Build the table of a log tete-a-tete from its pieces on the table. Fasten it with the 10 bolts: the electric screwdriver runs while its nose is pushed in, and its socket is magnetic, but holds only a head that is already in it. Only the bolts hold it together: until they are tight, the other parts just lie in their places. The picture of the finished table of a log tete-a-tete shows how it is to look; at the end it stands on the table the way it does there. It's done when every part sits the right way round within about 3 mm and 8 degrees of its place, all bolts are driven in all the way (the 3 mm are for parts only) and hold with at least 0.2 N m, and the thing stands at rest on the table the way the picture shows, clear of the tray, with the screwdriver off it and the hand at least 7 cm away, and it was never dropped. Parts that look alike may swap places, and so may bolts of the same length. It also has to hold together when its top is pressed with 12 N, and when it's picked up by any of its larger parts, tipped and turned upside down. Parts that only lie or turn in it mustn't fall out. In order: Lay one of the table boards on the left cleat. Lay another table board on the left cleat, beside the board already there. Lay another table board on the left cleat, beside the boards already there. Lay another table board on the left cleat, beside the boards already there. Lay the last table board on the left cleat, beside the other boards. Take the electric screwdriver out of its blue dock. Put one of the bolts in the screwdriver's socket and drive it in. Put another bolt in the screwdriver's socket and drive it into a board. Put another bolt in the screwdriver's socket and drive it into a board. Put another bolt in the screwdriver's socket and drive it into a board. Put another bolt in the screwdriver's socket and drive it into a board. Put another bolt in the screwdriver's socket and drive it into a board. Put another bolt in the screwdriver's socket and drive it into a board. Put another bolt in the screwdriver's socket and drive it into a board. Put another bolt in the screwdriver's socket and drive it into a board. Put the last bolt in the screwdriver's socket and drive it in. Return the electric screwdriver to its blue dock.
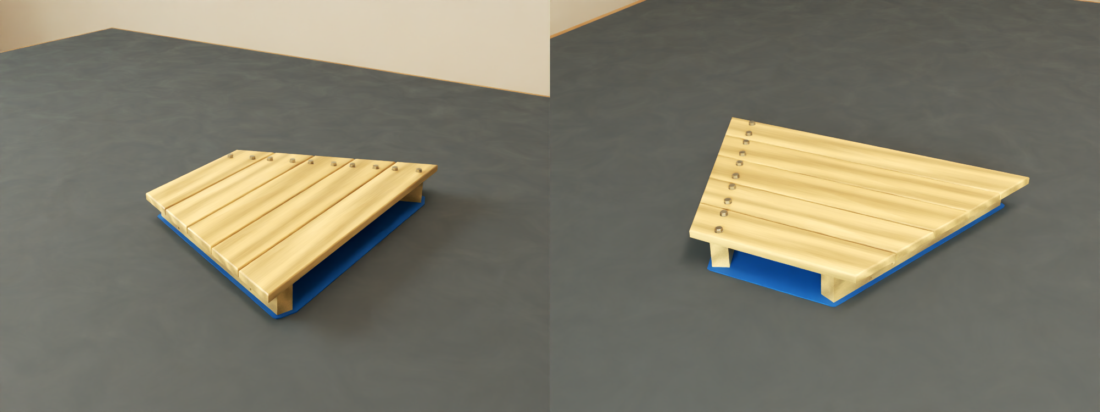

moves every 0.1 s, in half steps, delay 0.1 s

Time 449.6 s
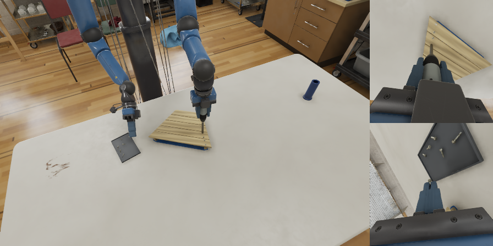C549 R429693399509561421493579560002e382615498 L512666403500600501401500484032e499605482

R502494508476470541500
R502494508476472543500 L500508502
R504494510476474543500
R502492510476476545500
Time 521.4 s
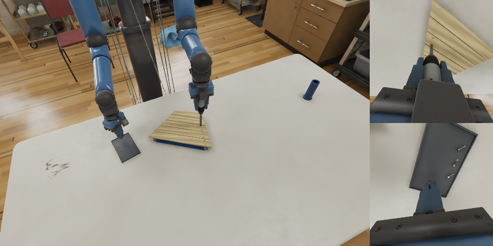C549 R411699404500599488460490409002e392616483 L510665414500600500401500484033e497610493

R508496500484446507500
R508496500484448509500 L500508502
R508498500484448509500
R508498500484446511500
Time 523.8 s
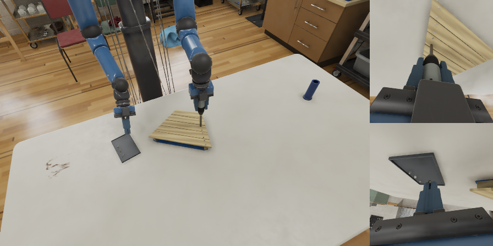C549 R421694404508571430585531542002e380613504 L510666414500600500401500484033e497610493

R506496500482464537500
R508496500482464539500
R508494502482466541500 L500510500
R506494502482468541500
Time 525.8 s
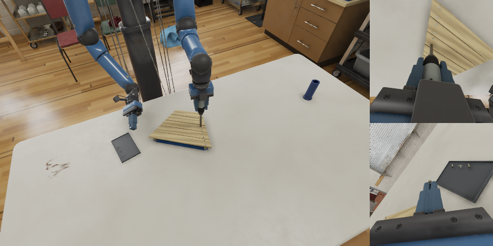C549 R429689407511524403415552503002e378615494 L510666414500600500401500484033e497610493

R506494502480490551500
R506494502480492549500
R506496502484492543500
R506496502487494533500
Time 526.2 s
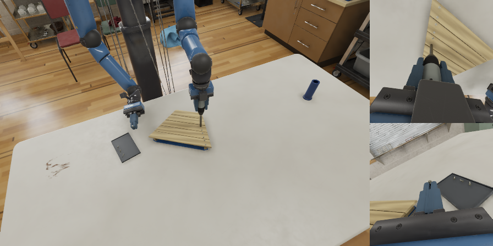C549 R430688408512513402402515491002e382615491 L510666414500600500401500484033e497610493

R504498502491498522500
R504500500495498512500
hold
R500500498500500502500
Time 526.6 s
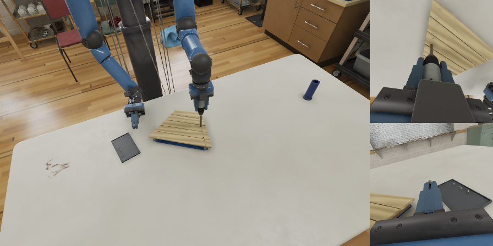C549 R431687408512509401401500488002e385616489 L510666414500600500401500484033e497610493

hold
hold
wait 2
L500500500
L500486500
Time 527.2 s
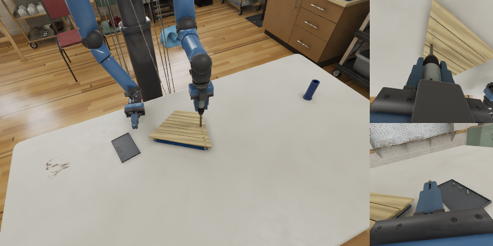C549 R431687408512509401401499488002e385616489 L510666414500600500401500484033e497610493

L500482502
L500486500
hold
hold
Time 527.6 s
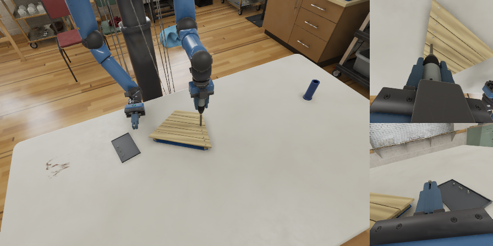C549 R431687408512510401401499488002e385616489 L510663414500600500401500484033e497610493

hold
hold
hold
hold
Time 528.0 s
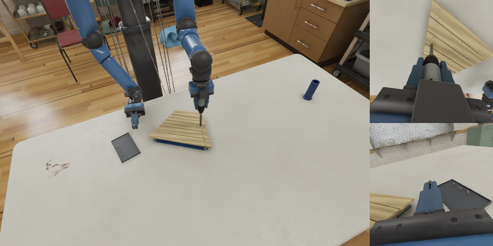C549 R431687408512509401401499488002e385616489 L510663414500600500401500484033e497610493

hold
hold
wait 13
L500496502
L498490502
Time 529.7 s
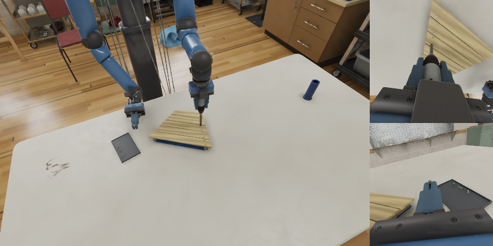C549 R431687408512509401401499488002e385616489 L510663414500600500401500484033e497610493

L496484500
L482476499
L464468498
L440470497
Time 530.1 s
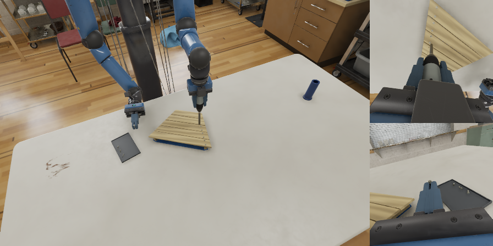C549 R431687408512509401401499488002e385616489 L507659414500600500401500484033e497610493

L420476494
L410480492
L406482492
L406482492
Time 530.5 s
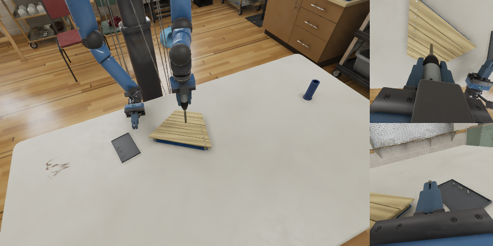C549 R431687408512509401401499488002e385616489 L489655412500600500401500484033e492610491

L408480492
L410480492
L410482492
L410484496
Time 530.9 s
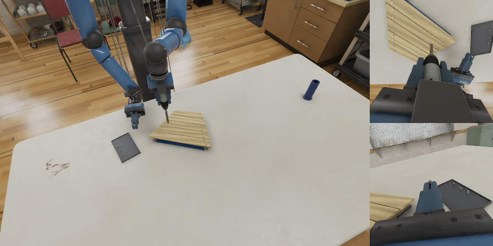C549 R431687408512509401401499488002e385616489 L469651411500600500401500484033e485608488

L408482496
L408482496
L410482494
L418486494
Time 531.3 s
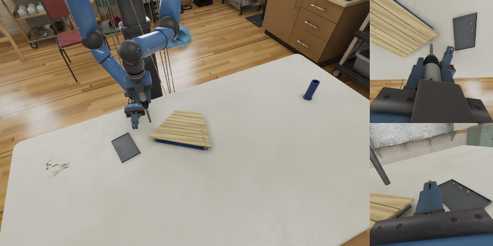C549 R431687408512509401401499488002e385616489 L448647409500600501401500484033e477605483

L428492493
L444498495
L462502498
L478502499
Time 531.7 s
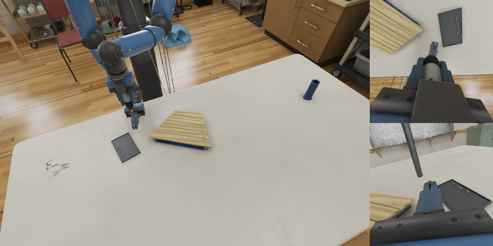C549 R431687408512509401401499488002e385616489 L433647408500600501401500484033e469600479

L490502500
L496500500
R500498502
hold
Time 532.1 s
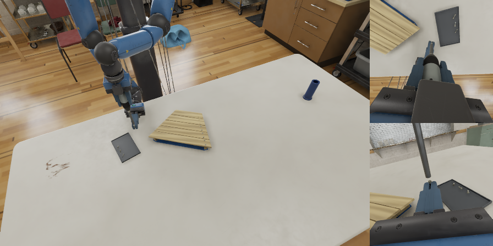C549 R431687408512509401401499488002e385616489 L431647408500600501401500484033e468599478

hold
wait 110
L500500500
L500504500
L500504500
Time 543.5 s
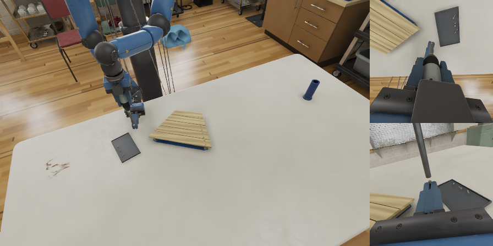C549 R431687408512509401401499488002e384616489 L431648408500600501401500484033e468599478

L500504500
L500506500
hold
L500500502
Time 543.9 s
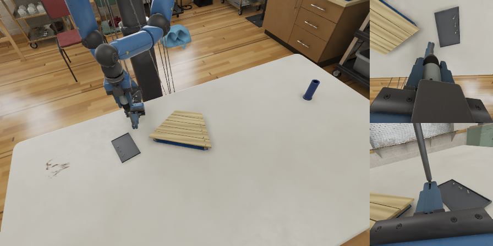C549 R431687408512509401401499488002e384616489 L431649408500600500401500484033e468599478

L500500502
L498502500
L498504500
L498506500
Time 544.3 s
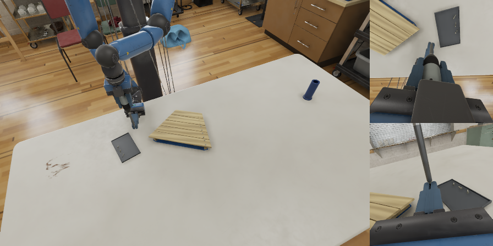C549 R431687408512510401401499488002e384616489 L431650408500600501401500484033e468599478

L500508502
L500508502
L500510502
hold
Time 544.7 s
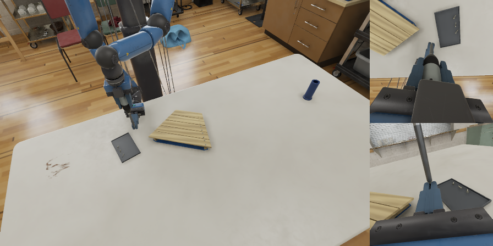C549 R431688408512510401401499488002e384616489 L431651408500600501401500484033e468599478

hold
L500502500
L500500502
L500500502
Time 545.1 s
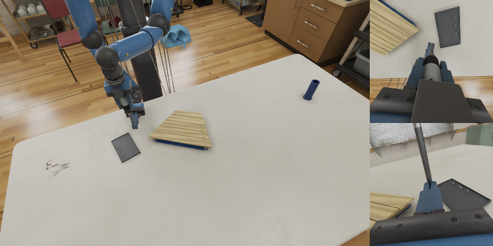C549 R431688408512510401401499488002e384616489 L431651407500600501401500484033e467599478

L500500502
hold
hold
hold
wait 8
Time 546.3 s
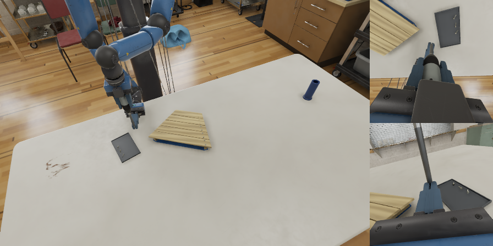C549 R431687408512510401401499488002e384616489 L431651408500600501401500484033e468599478

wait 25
R500498500498500500515
R500498500498500500508
hold
hold
R500498500500500500500
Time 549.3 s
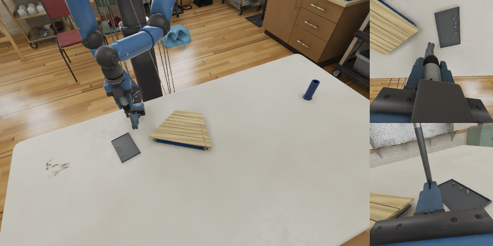C549 R431687408512509401401499488008e385616489 L431651408500600500401500484033e468599478

R500498504 L500500502
R498496508
R497494516500500498500
R495492524500500496500
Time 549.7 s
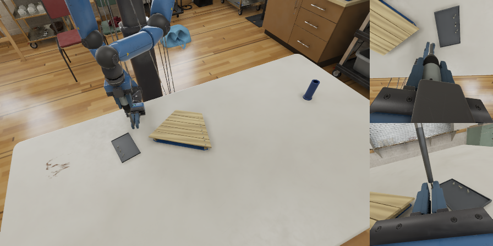C549 R431687409512510401401499488010e384616489 L431651408500600501401500484033e468599478

R493492526504502490500 L504500498
R491494520507504482500 L508496500
R492498506513508469500 L522492503
R494504492516510457500 L546494508
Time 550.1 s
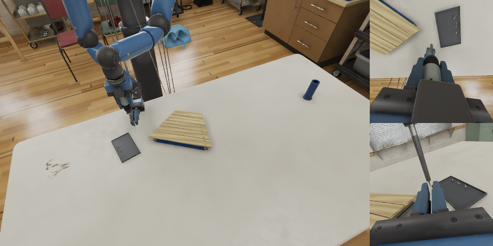C549 R430686413511512401401508490010e379615490 L431651408500600501401500484033e468600478

R493504482518512451500 L569498511
R493504480520514451500 L587500514
R493506478520514451500 L595504516
R493506476520516451500 L595508514
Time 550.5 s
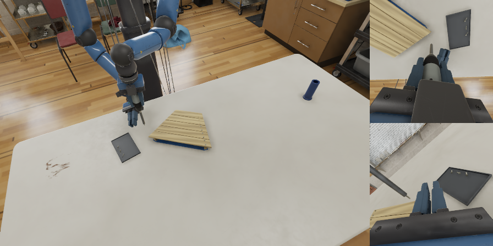C549 R428687409508524403412547504010e376614494 L448651411499600500401499484033e478606485

R491506476520518451500 L593508514
R493504478518520451500 L593506514
R493504478518522451500 L593506514
R493506476518522451500 L595508514
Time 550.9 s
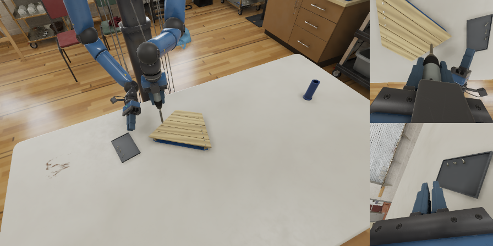C549 R427688405506534406434572522010e377614497 L467652413499600500401499484033e484609490

R491506478518524453500 L595508514
R493504478518526455500 L593506514
R493504478518528455500 L593504514
R491506478516530455500 L593504512
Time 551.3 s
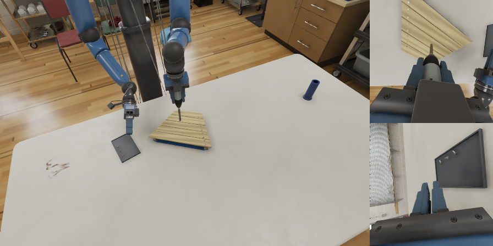C549 R425689399503545411470586542010e379614498 L488654416499600500401499484033e491611495

R493504478516530455500 L585508512
R493504476516532457500 L569512511
R493504476516532459500 L544514508
R491506478516534459500 L520516503
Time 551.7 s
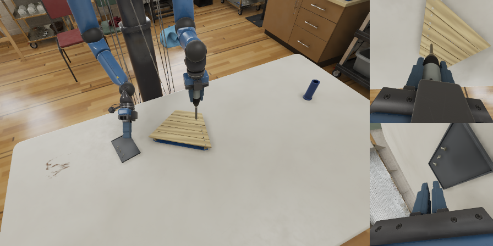C549 R423690394500556417512582555010e383615497 L507657419499600500401499484033e496612497

R491504478514536459500 L504512498
R491504478514538461500 L498508498
R493504476514538461500 L498504500
R493504476514540463500 L500502500
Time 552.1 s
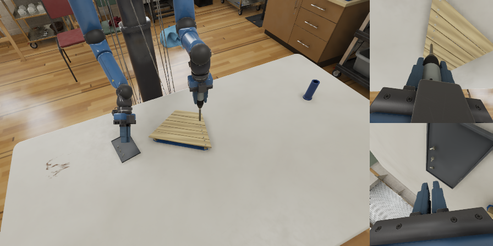C549 R422692389498565424551566555010e386615494 L509660419500600500401500484033e497612497

R493504478512540465500
R493504480512542465500 L500498500
R491504480512544465500
R491506482513544467500
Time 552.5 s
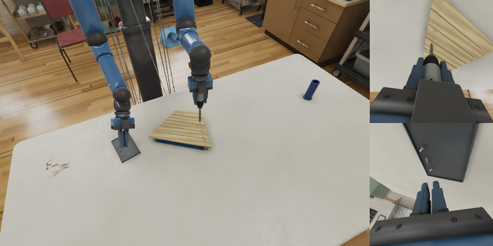C549 R420693384495574433582541539010e390616488 L509661419500600500401500484033e497612497

R491504480513544469500
R491502478513546469500
R491504480511544473500
R493508482509540476500
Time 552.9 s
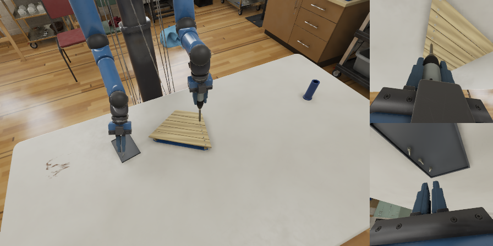C549 R418694379492582443598516510010e393616481 L509661419500600500401500484033e497612497

R493512486507534480500
R496516490505524488500
R498514494504514494500
R500512498
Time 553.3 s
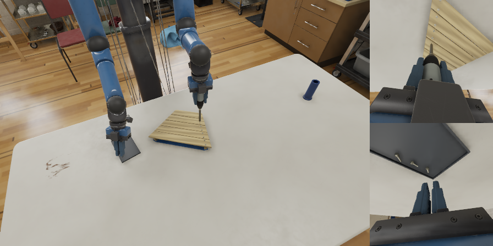C549 R417697376491586450599502484010e396616475 L509661419500600500401500484033e497612497

R500508500
hold
hold
hold
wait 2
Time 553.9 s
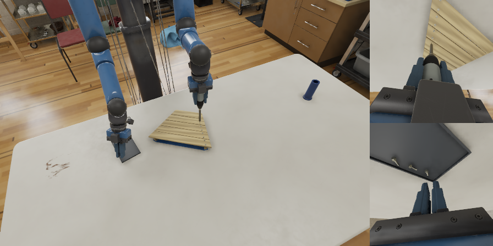C549 R417699375490587451598501482010e396615473 L509661419500600500401500484033e497612497

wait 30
R500500502 L500500500
R500508504500502498500 L502506500
R498514506500504498500 L502510500
R498514506500504500500 L500506500
R500514504
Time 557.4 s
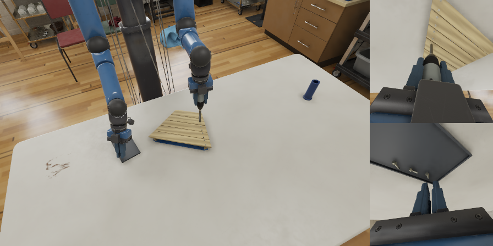C549 R416700376490587451598500481010e397615473 L510662419500600500401500484033e497612497

R500512502
R500508502
R500504500
R500504500
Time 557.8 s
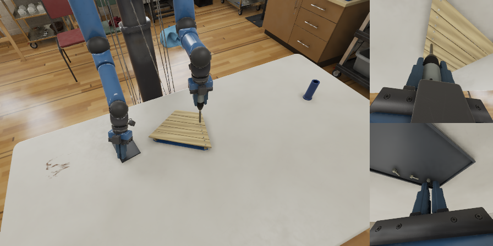C549 R416703377490587451598500480010e397615472 L509663419500600500401500484033e497612497

hold
hold
R500500500500500500503
R500500500500500500503
R500500500500500500503
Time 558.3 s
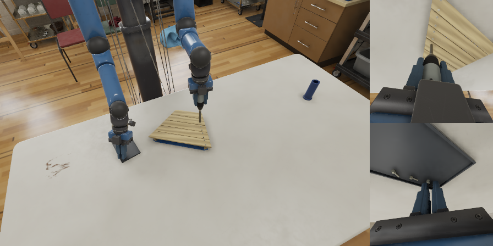C549 R416704377490587451598500480010e397615471 L509662419500600500401500484033e497612497

R500500500500500500495
hold
hold
hold
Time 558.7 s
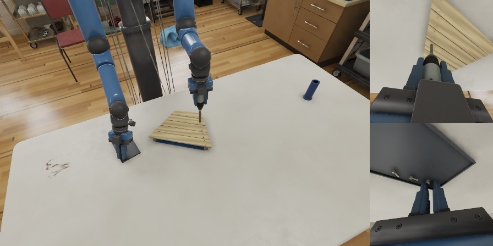C549 R417704377490587451598500480009e397615471 L509662419500600500401500484033e497612497

hold
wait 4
R500500502
R500500504
R502500506502500500500
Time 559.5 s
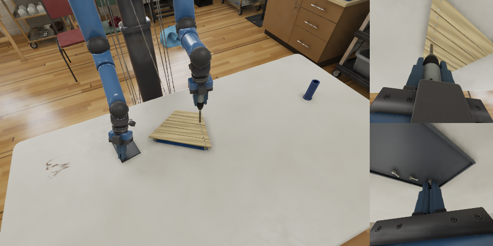C549 R417704377490587451598500480005e397615471 L509662419500600500401500484033e497612497

R506500508510500498500
R506500508520500495500
R504502506526500495500
R502504504530500495500
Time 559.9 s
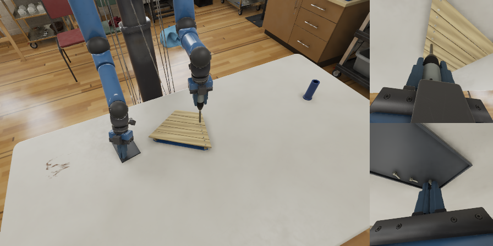C549 R418704378491590458598500480005e398615470 L509662419500600500401500484033e497612497

R502504504532500493500
R504504506532500493500
R504504506532500495500
R502504506530502495500
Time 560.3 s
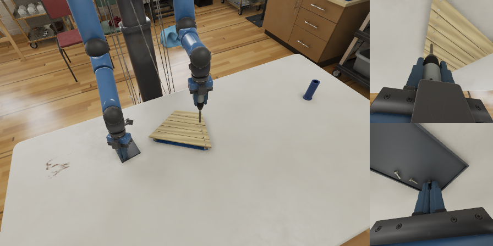C549 R418705379496598480598500480005e400612460 L509662419500600500401500484033e497612497

R502504506524502495500
R500504504518500495500
R500502504
R500502504502500500500
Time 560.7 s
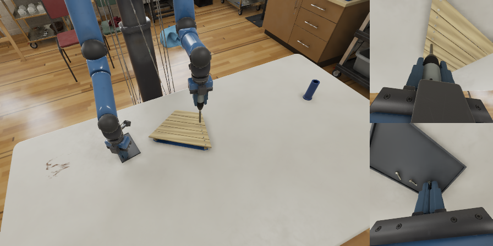C549 R419705380500600499598500479005e401608448 L509663419500600500401500484033e497612497

L498498502
hold
hold
R500502502500500500495 L500498500
